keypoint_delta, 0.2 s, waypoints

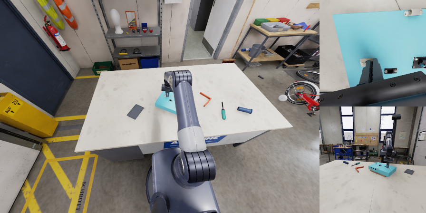R 74 760 682, 0 100 -2, 98 -1 -20, 5. Base. Head -6 54. Camera 843, 0 81 59, 100 0 0

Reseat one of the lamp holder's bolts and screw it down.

R499500501488500504515500498 B500500500 E498499
